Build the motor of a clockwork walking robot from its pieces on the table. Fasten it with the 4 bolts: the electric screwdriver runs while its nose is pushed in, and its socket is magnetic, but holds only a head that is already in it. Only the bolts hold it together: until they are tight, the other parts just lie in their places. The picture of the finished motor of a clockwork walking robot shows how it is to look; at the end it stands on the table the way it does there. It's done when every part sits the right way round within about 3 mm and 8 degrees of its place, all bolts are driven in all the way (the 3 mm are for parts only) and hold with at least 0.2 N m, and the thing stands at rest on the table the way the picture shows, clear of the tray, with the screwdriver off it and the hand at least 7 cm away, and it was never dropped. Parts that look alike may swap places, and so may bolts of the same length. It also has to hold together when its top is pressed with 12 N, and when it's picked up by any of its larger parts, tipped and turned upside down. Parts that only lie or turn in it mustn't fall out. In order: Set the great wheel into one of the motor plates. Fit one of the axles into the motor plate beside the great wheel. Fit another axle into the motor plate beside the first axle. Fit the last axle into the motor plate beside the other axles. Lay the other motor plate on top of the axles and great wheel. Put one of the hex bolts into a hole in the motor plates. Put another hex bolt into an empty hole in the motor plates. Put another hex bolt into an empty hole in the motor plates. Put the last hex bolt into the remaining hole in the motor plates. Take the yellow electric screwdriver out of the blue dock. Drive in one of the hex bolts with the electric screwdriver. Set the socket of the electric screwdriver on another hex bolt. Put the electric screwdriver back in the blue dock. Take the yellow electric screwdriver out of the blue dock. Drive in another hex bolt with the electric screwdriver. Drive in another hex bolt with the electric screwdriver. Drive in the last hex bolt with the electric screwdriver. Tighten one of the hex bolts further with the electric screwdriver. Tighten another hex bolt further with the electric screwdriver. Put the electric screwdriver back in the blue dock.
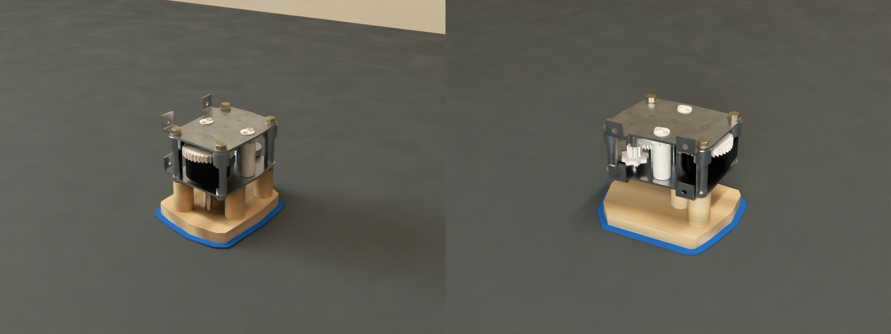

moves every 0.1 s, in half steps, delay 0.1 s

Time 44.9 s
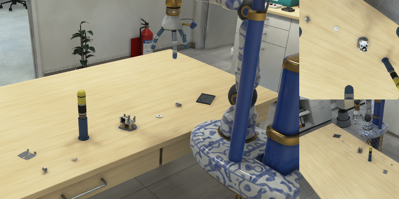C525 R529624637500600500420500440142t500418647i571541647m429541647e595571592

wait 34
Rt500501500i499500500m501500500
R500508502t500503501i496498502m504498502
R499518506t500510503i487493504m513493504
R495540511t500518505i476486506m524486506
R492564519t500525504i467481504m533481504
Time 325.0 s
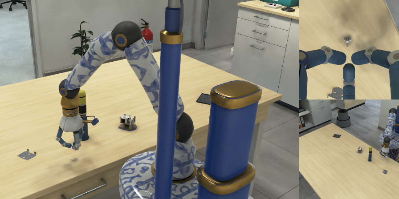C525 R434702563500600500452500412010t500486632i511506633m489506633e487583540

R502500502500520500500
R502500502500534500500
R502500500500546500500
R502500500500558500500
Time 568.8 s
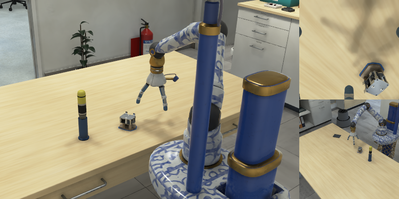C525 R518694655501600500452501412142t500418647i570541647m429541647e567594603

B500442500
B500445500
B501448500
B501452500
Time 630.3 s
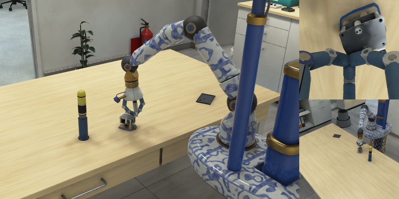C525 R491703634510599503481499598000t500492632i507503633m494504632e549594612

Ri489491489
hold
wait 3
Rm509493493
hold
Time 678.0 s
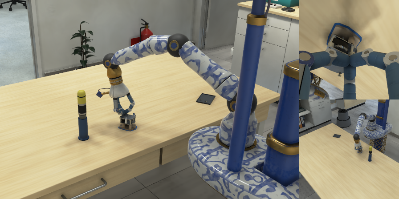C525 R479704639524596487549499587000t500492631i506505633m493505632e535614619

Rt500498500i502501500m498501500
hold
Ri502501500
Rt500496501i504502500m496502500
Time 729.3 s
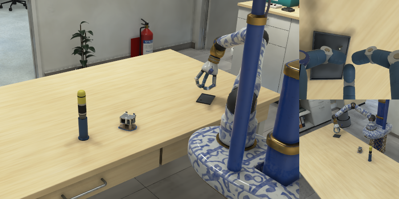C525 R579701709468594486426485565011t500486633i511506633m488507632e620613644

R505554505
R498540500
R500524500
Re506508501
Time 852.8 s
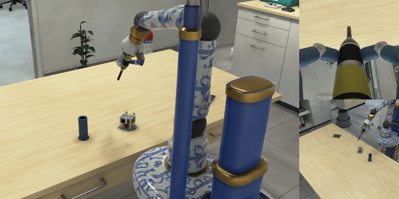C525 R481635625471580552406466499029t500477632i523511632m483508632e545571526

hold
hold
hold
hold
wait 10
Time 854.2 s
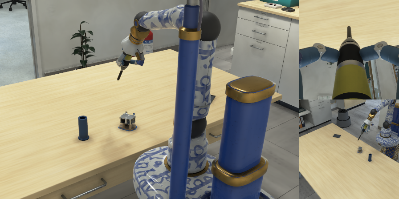C525 R481635625471580552406466499029t500477632i523511632m483508632e545571526

hold
hold
hold
hold
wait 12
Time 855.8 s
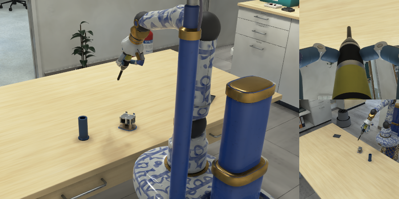C525 R481635625471580552406466499029t500477632i523511632m483508632e545571526

R502500500
R502504500497500497500
R503510503491500496500
R503518503485500493500
R505524505482500490500
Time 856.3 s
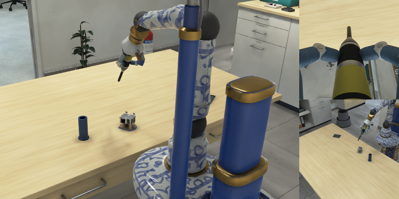C525 R482636625472582550405468500029t500477632i523511632m483508632e544571528

R507530506478500487500
R509534506474500486500
R507534506472500486500
R507534508472500486500
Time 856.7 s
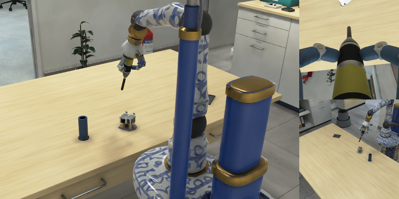C525 R483643626480591535403477504029t500477632i523512632m483508632e539571536

R508536508472500486500t501516488
R508538508474500486500t501516488
R509540506474500486500i479486483
R507544506478500489500
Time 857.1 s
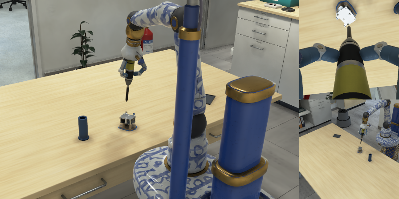C525 R485651627490598516401489508029t500477632i523512632m483508632e532573549

R505546505483500492500
R503544503489500494500
R502540500
R500534498
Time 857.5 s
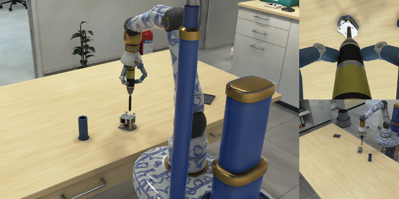C525 R486661628497600502400497509029t500477632i523512632m483508632e527576558

R500526500
R500516500
hold
Ri479485483
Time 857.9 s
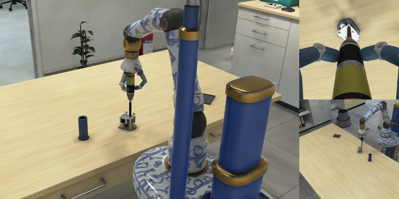C525 R486668628497600502400497509029t500477632i523512632m483508632e526577560

hold
R500498500
hold
hold
hold
hold
hold
Rt501516489
Rt501516489
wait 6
Rm515492488
hold
Rt501516489
Rt501516489
Rt501516489
Rt501516489
Rt501516489
Rt501516489
Rt501516489
Rt501516489
Rt501516489
Rt501516489
Rt501516489i479485484
Rt501516489
Rt501516489
Rt501516489
Rt501516489
Rt501516489
Rt501516489
Rt501516489
Rt501516489
Rt501516489
Rt501516489
Rt501516489
Rt501516489
Rt501516489
Rt501516489
Rt501516489
Rt501516489
Rt501516489
Rt501516489
Rt501516489
Rt501516489
Rt501516489
Rt501516489
Rt501516489m515493489
Rt501516489
R502498498t501516489
Rt501516489i480485484
R502500498t501516489
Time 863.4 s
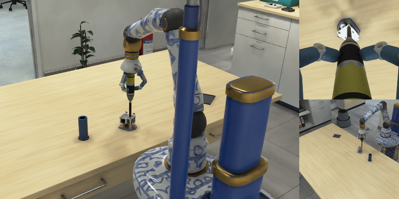C525 R486668628497600502400497509029t500477632i523512632m483508632e526577560

R500502498t501516489
Rt501516489
Rt501516489
Rt501516489
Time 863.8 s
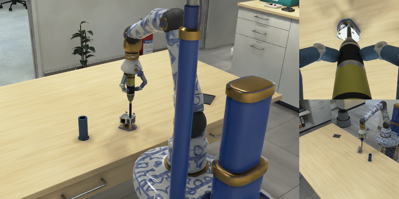C525 R487669627497600502400497509029t500477632i523512632m483508632e526577560

Rt501516489
Rt501516489
Rt501516489
Rt501516489
Rt501516489
Rt501516489
Rt501516489
Rt501516489
Rt501516489
Rt501516489
Rt501516489
Rt501516489
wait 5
Ri479486484
hold
hold
Rm515492488
hold
Rt501516489
Rt501516489
Rt501516489
R500500500t501516489
R500502500t501516489
Rt501516489
Rt501516489
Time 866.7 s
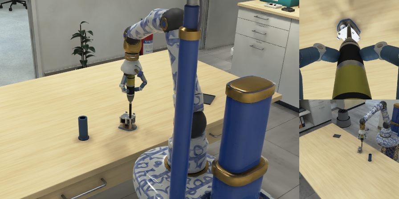C525 R486669627497600502400497509029t500477632i523512632m483508632e526577560

Rt501516489
Rt501516489
Rt501516489
Rt501516489
Rt501516489
Rt501516489
Rt501516489
Rt501516489
Rt501516489
Rt501516489
Rt501516489
Rt501516489
Rt501516489
Rt501516489
Rt501516489
Rt501516489
Rt501516489
Rt501516489
Rt501516489
Rt501516489
Rt501516489
Rt501516489
Rt501516489
Rt501516489
Rt501516489
Rt501516489
Rt501516489
Rt501516489
Rt501516489
Rt501516489
Rt501516489
Rt501516489
Rt501516489
Rt501516489
Rt501516489
Rt501516489
Rt501516489
Rt501516489i479485484
Rt501516489
Rt501516489
Rm516493488
hold
Ri480486484
Rt501516489i480486485
hold
Ri479486484
R500500500t501516489
hold
R500500500t501516489
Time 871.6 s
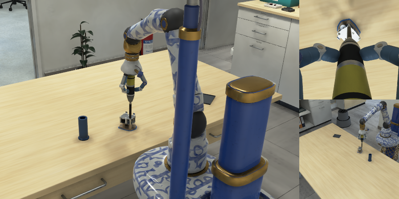C525 R486670627497600502400497509029t500477632i523512632m483508632e526577561

Rt501516489i480486485
Rt501516489
Ri480486484
Rt501516489i479486484
hold
Ri480486484
Rt501516489
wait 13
R502498500
R502500500
R500502500
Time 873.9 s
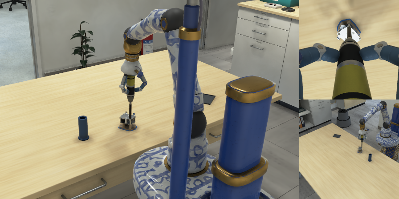C525 R487670628497600502400497509029t500477632i523512632m483508632e526577561

Rt501516489i480486485
Rt501516489
Rt501516489
Rt501516489
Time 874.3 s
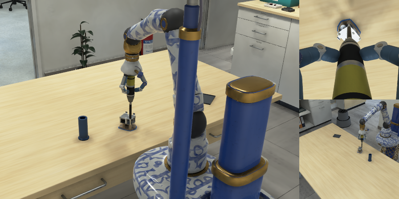C525 R487670627497600502400497509029t500477632i523512632m483508632e526577561

Rt501516489
Rt501516489
Rt501516489
Rt501516489
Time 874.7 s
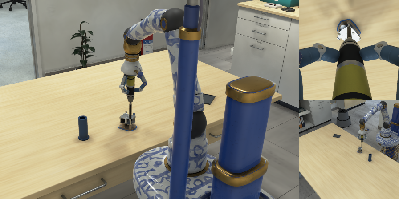C525 R487670627497600502400497509029t500477632i523512632m483508632e526577561

Rt501516489
Rt501516489
R500500500t501516489
Rt501516489
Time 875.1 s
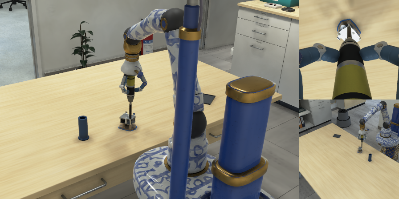C525 R487670627497600502400497509029t500477632i523512632m483508632e526577561

Rt501516489
Rt501516489
Rt501516489
Rt501516489
Rt501516489
Rt501516489
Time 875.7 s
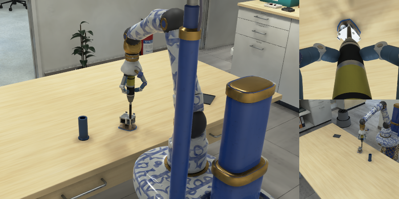C525 R487670627497600502400497509029t500477632i523512632m483508632e526577561

Rt501516489
Rt501516489m515492488
Rt501516489
Rt501516489i479486484
Rt501516489
Rt501516489
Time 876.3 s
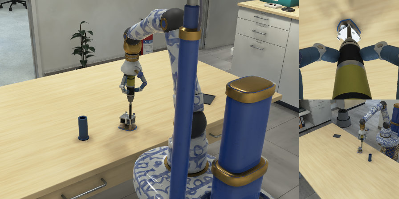C525 R487670627497600502400497509029t500477632i523512632m483508632e526577561

Rt501516489
Rt501516489
Rt501516489
Rt501516489
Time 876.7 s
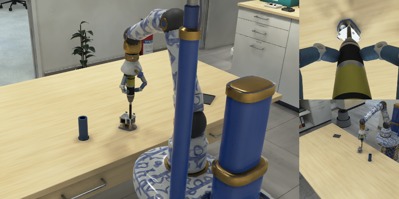C525 R487670627497600502400497509029t500477632i523512632m483508632e526577561

R500500498t501516489
Rt501516489
Rt501516489
Rt501516489
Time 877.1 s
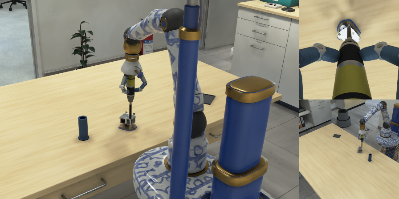C525 R487670627497600502400497509029t500477632i523512632m483508632e526577561

Rt501516489
Rt501516489
Rt501516489
Rt501516489
Rt501516489
Rt501516489
